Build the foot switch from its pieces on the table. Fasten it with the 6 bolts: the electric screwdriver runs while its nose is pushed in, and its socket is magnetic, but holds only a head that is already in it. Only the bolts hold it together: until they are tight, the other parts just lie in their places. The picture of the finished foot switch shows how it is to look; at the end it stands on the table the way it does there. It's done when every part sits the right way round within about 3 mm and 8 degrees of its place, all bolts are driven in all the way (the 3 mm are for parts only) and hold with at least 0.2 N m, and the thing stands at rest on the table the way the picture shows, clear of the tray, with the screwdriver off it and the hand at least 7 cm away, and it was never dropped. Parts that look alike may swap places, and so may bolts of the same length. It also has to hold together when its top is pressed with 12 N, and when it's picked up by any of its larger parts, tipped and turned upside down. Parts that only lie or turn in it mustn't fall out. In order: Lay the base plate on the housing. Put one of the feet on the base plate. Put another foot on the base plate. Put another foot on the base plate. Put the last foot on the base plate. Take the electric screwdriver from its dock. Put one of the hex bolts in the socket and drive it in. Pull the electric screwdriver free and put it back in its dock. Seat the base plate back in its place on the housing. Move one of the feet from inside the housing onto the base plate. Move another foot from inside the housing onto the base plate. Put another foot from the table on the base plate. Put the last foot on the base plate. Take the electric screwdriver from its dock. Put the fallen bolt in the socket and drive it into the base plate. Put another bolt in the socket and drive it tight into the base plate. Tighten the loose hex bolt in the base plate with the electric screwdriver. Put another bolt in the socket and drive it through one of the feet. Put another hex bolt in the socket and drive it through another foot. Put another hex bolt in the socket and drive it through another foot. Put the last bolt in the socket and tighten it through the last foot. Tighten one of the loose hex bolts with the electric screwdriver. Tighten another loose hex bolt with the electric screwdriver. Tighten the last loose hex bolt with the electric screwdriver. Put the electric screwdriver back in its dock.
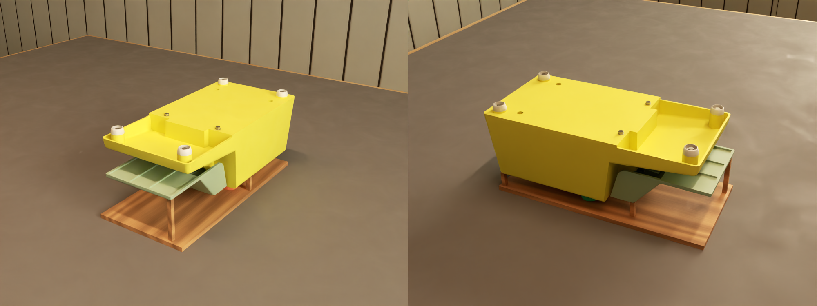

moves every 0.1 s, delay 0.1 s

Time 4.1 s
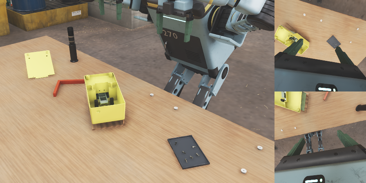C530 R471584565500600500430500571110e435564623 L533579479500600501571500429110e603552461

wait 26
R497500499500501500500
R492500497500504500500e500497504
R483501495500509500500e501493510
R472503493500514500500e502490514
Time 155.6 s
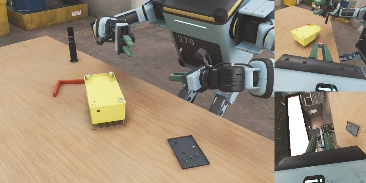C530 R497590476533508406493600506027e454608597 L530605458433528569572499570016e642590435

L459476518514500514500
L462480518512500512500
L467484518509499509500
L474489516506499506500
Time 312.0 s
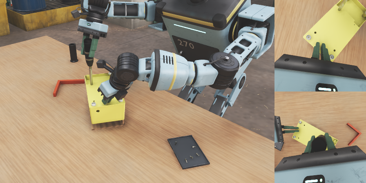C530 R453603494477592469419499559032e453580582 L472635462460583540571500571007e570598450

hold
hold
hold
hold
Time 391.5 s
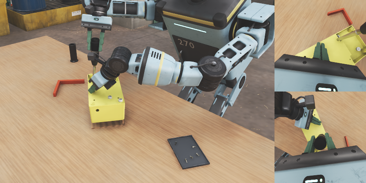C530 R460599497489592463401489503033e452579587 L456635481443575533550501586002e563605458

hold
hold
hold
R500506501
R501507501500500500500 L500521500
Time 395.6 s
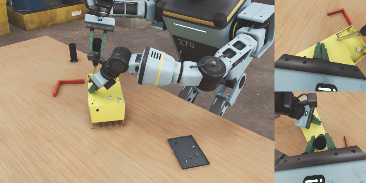C530 R462599498485591461401485503033e452579588 L456635481443575533551501586002e563605458

R502510500
hold
hold
hold
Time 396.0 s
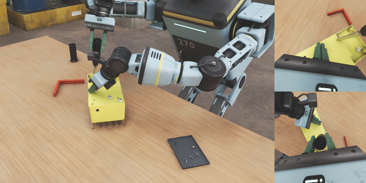C530 R462599498485591461401486503033e452579588 L456635481443575533551501586002e563605458

hold
hold
hold
hold
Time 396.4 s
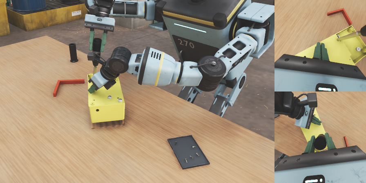C530 R462599498485591461401485503033e452579588 L456635481443575533551501586002e563605458

hold
hold
hold
hold
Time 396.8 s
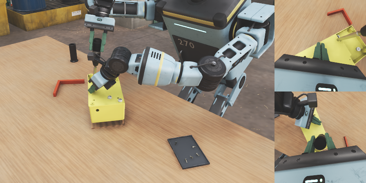C530 R462599498485591461401485503033e452579588 L456635481443575533551501586002e563605458

hold
hold
hold
hold
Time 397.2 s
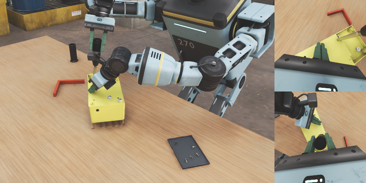C530 R462599498485591461401485503033e452579588 L456635481443575533551501586002e563605458

hold
hold
hold
hold
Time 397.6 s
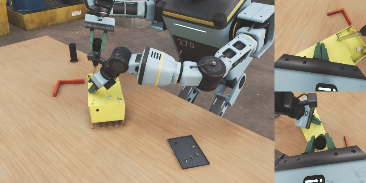C530 R462599498485591461401485503033e452579588 L456635481443575533551501586002e563605458

hold
hold
hold
R503511501 L499524499
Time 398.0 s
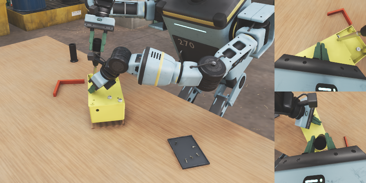C530 R462599498485591461401485503033e452579588 L456635481443575533551501586002e563605458

R504512501501499500500
R505513501500499500500
R505513501501499500500 L499525499
R504513501501499500500
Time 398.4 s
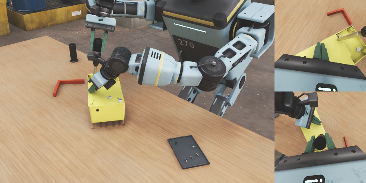C530 R462599498484590461401484504033e452579588 L456635481443575533551501586002e563605458

R504513501
hold
hold
hold
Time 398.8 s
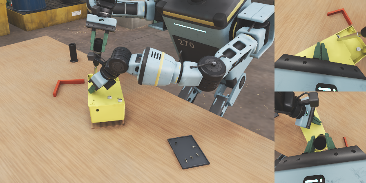C530 R463600498483590460402483504033e451579588 L456635481443575533551501586002e563605458

hold
hold
hold
hold
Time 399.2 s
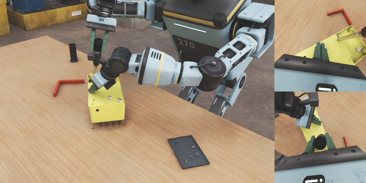C530 R463600498483590460402483504033e451579588 L456635481443575533551501586002e563605458

hold
hold
hold
hold
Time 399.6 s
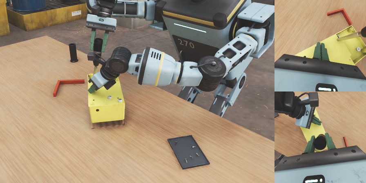C530 R463600498483590460402483504033e451579588 L456635481443575533551501586002e563605458

hold
hold
hold
hold
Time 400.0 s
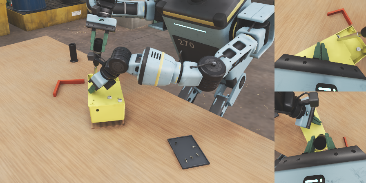C530 R463600498483590460402483504033e451579588 L456635481443575533551501586002e563605458

hold
hold
hold
hold
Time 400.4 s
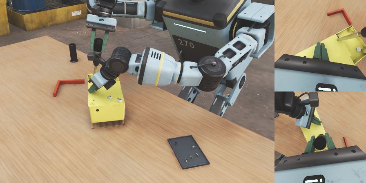C530 R463600498483590460402483504033e451579588 L456635481443575533551501586002e563605458

hold
hold
hold
hold
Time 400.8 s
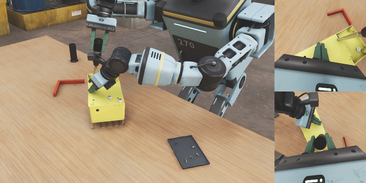C530 R463600498483590460402483503033e451579588 L456635481443575533551501586002e563605458

hold
hold
hold
hold
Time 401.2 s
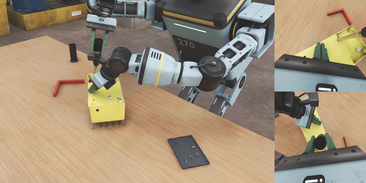C530 R463600498483590460402483504033e451579588 L456635481443575533551501586002e563605458

hold
L499525499
R504513501501499499500
R505514501501499500500
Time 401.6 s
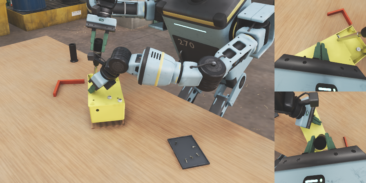C530 R463600498483590460402483504033e451579588 L456635481443575533551501586002e563605458

R506515502501499500500 L498526499
R506514502501499500500
hold
hold
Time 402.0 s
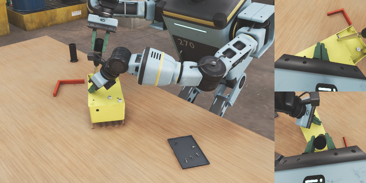C530 R463600498481590459402481504032e451579589 L456635481443575533551501586002e563605458

hold
hold
hold
hold
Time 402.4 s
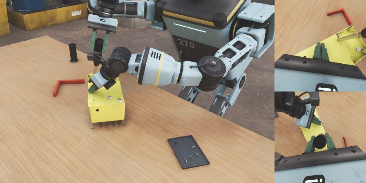C530 R463600498481589459402482504032e451579589 L456635481443575533551501586002e563605458

hold
hold
hold
hold
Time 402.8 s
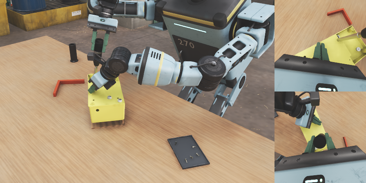C530 R463600498481589459402481504032e451579589 L456635481443575533551501586002e563605458

hold
hold
hold
hold
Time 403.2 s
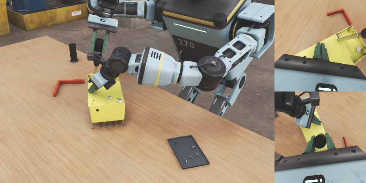C530 R463600498481589459402481504032e451579589 L456635481443575533551501586002e563605458

hold
hold
hold
R505513500
hold
